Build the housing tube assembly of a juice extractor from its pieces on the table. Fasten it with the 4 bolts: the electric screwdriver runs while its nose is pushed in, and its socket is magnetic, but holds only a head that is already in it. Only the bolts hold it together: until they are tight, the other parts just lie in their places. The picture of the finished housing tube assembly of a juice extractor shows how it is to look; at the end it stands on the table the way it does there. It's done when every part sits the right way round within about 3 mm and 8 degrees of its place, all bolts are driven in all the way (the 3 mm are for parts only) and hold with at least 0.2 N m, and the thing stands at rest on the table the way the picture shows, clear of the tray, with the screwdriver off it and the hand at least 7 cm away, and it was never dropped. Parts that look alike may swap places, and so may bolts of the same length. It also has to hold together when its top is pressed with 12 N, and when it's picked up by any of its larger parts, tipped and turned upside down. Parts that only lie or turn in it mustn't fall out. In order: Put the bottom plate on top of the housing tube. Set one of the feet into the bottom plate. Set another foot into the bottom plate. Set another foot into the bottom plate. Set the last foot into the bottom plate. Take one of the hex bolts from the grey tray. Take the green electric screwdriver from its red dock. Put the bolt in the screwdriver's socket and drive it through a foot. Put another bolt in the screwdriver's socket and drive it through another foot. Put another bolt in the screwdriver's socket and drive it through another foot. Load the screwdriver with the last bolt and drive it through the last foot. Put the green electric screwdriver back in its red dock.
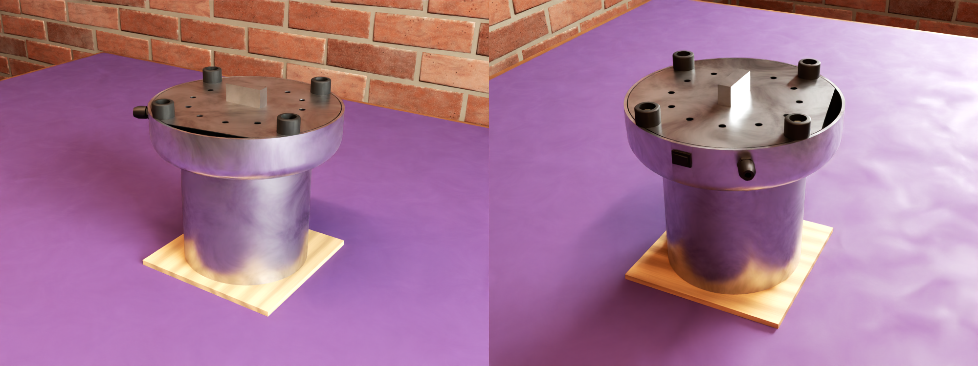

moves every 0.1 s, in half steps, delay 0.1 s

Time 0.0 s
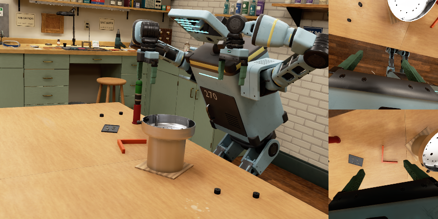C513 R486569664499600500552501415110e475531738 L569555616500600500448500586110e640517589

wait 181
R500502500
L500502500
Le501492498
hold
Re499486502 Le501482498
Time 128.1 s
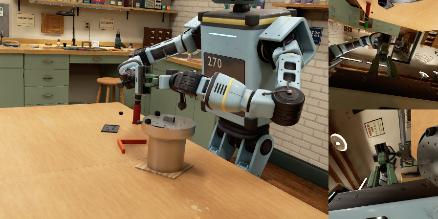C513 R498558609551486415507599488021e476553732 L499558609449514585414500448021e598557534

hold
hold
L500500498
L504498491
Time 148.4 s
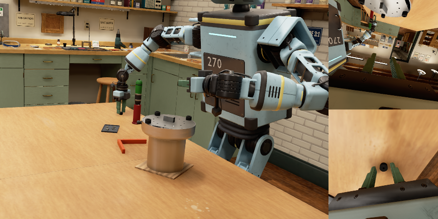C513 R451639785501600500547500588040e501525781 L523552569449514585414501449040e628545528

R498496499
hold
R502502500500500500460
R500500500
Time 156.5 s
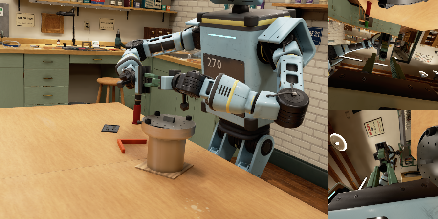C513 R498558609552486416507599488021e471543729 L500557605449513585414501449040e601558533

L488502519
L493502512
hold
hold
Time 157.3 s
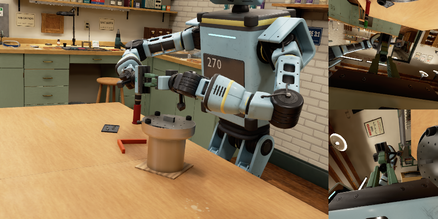C513 R498558609552486416507599488021e471543729 L498558609449512585414500448021e598559534

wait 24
R500500500500500500517
hold
hold
hold
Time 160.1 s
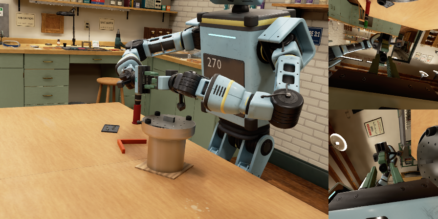C513 R498558609552486416507599488038e471543729 L498558609449512585414500448021e598559534

hold
R496500507
R490502517 L502500500
R480508536501498504500 L505500495498502500500
R474514552502496510472 L511498485495504503500
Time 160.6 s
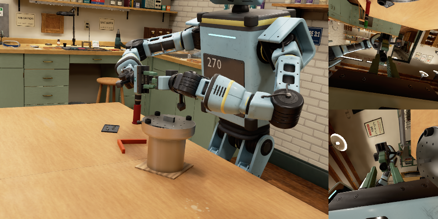C513 R497558611552486416507599488038e471542731 L498558609449512585414500448021e598559534

R468524570502496518500 L521502476480514509500
R465532583504494524500 L530508470463528517500
R462538590507492529500e511460553 L534514469454536522500
R465542591510490533500 L534518471449540521500
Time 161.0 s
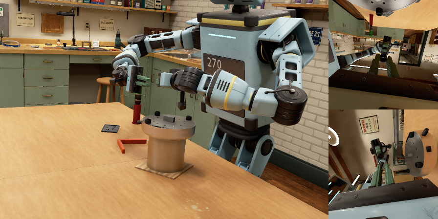C513 R489564627556496417493599491010e472537741 L503559603460525588409483463021e599556532

R465544591513488536500 L534520471446540522500
R463548591518488539500 L534522471445542520500
R465550591520488540500 L532522472447542517500
R465552593524486539500 L530522470447540517500
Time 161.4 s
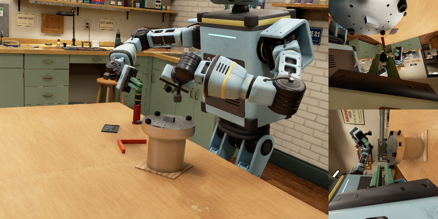C513 R482573645560517422470595498010e476529752 L510563598478551583407463497021e595548530

R463554593526486541500e516468533 L530524470444540516500
R461556592529488542500 L530526470444542514500e478458493
R461558592533488541500 L527526469445540511500
R459558594535488541500 L527526467443540510500
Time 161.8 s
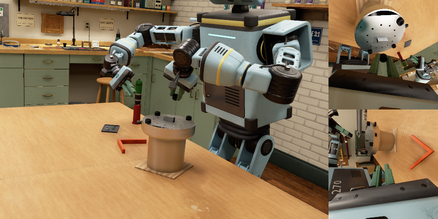C513 R473586667555553435439578512010e480523760 L517569590494582557420462546021e590539528

R459558594537490540500 L527532467442538508500
R459560594539492540500 L525534467442536506500
R459560594540494538500 L520538472448532505500
R459560592540494538500 L515540478453528503500
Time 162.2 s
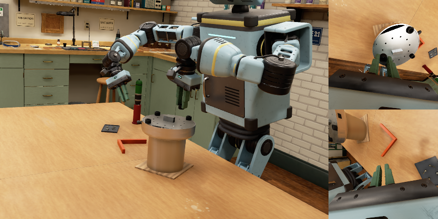C513 R463599688538582457418551525010e485521767 L523576583499598518440485578021e586533529

R458562590538494536500 L509536485469516501500
R460566588537496534500 L502528493485506499500
R463570583536498530500 L500522498
R467570574531498527500 L500518500
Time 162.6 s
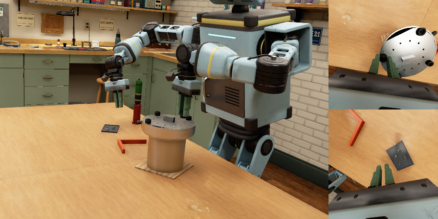C513 R455611705518596480408524532010e488521770 L524583581500600500448500585021e582533530

R474568556526498522500
R484564537519498518500 L500504500
R492548516511498510500
R497530505
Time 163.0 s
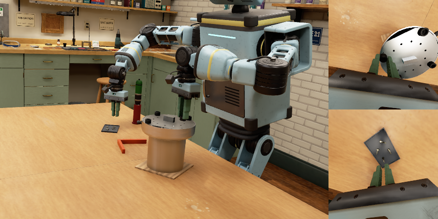C513 R450627718501600500406501533010e486524768 L524585581500600499448501586021e582535530

R500514498500500502500
hold
hold
hold
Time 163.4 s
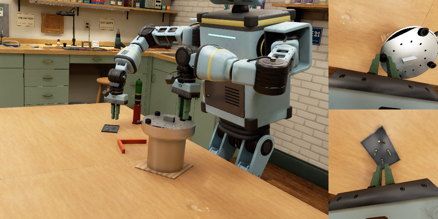C513 R449630718500600500406500533010e485525766 L524585581500600499448501585021e582535530

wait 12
L500504500
L500508500
L500512500
L500512500
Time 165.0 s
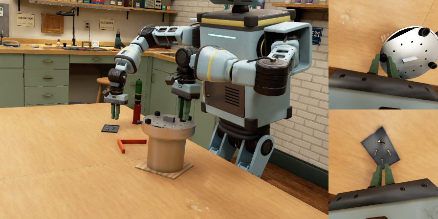C513 R449630718500600500406500533010e485525766 L524586581500600499448500585021e582535530

L500512500
L500510500
L500510500
L500512500
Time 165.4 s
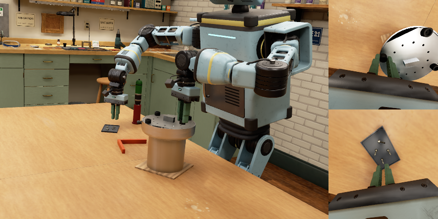C513 R449630718500600500406500533010e485525766 L524589581500600500448500585021e582536530

L500512500
L500510500
L500508500
L500508500
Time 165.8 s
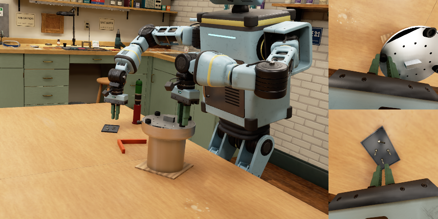C513 R449630718500600500406500533010e485525766 L524591581500600500448501585021e583537531

L500506500
L500506500
L500506500
L500506500
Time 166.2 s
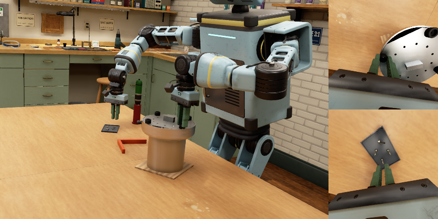C513 R449630718500600500406500533010e485525766 L524592581500600499448500585021e583538531

L500500500
hold
hold
hold
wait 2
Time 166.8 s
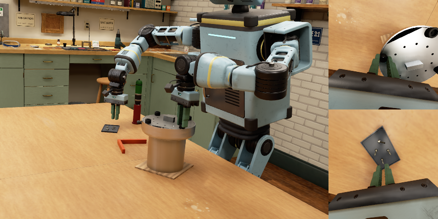C513 R449630718500600500406500533010e485525766 L524592581500600500448500585021e583538531

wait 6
L500500500500500500514
L500500500500500500513
hold
hold
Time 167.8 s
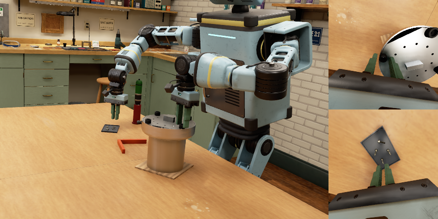C513 R449630718500600500406500533010e485525766 L524592581500600500448500585034e583538531

hold
L500496500
L500490500
L500480500
L500472500
L500476500
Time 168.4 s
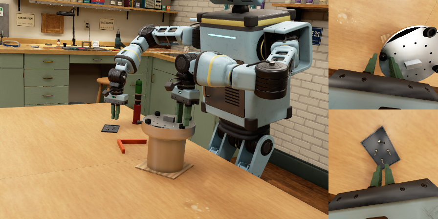C513 R449630718500600500406500533010e485525766 L524590581500600500448500585034e583537531

L500484500
L500490500
hold
hold
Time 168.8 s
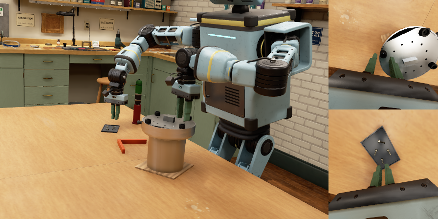C513 R449630718500600500406500533010e485525766 L524586581500600499448500585034e582535530

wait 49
R500502500
R500506500
R500510500
R502512501e502510500
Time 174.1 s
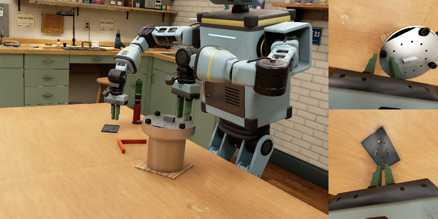C513 R449630718500600500406500533010e484525766 L524586581500600500448500585034e582535530

R502510501
R500510502
R500512500
R500512500
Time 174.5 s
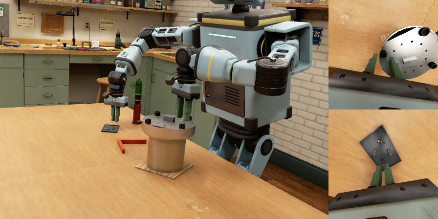C513 R450633718500600500406500533010e484527766 L524586581500600500448500585034e582535531

R500510500
R502510500
R502512501
R500512502
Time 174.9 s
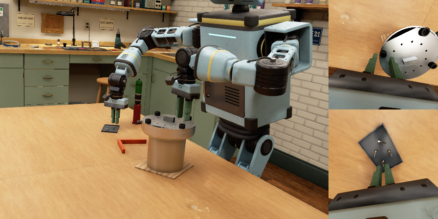C513 R450635718500600500406500533010e484528765 L524586581500600500448500585034e582535530

R500510500
R500510500
R500510500
R500510500
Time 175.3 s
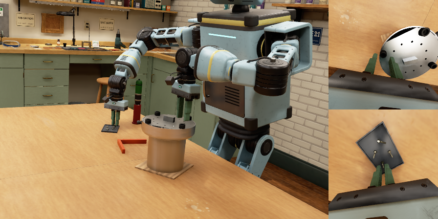C513 R450638719500600500406500533010e483529764 L524586581500600500448500585034e582535530

R500508500
R500506500
R500506500
R500506500
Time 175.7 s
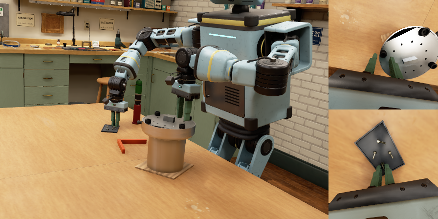C513 R450639719500600500406500533010e483530763 L524586581500600500448500585034e582535530

R500506500
R500506500
R500506500
R500500500
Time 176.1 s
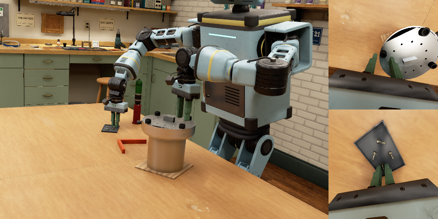C513 R450640719500600500406500533010e482530762 L524586581500600499448500585034e582535531

hold
hold
hold
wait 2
R500500500500500500490
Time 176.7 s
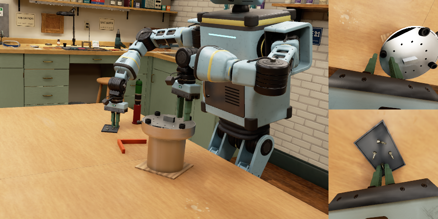C513 R450640719500600500406500533010e482530762 L524586581500600500448500585034e582535530

hold
hold
hold
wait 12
R500496500 L500494500
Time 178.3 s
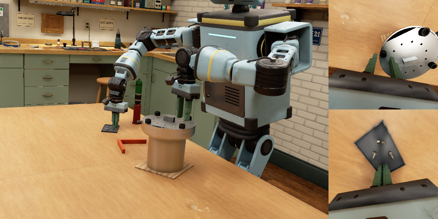C513 R450640719500600500406500533003e482530762 L524586581500600500448500585034e582535530

R500488500 L500486500
R500478500 L500482500
R500470500 L500484500
R500472500 L500490500
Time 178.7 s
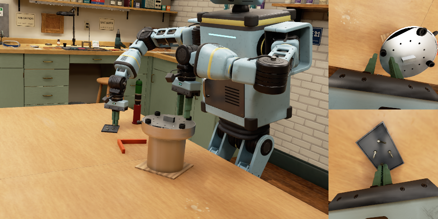C513 R450637719500600500406500533003e483529764 L524583581500600500448500585034e582534530

R500480500
R500490500
hold
hold
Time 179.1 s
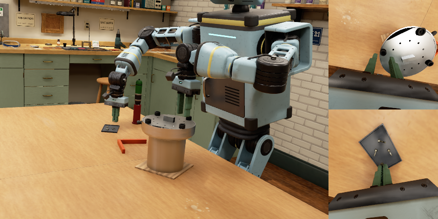C513 R450633719500600500406500533003e485527766 L524582581500600500448500585034e582533530

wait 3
B500498500
B500495500
B499492500
B499489500
